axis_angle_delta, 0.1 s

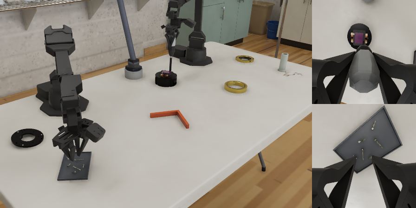R 494 -685 54, -2 1 -100, -29 96 1, 30. L 187 98 206, 0 -4 -100, -45 89 -4, 33. Camera 1310 -1138 703, -63 63 -45, 70 71 2

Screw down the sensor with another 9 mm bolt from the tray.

right gripper: 3.1
left position: 0.0 0.0 0.0; rotation: 0.89 0.40 -0.20 0.1; gripper: 2.9
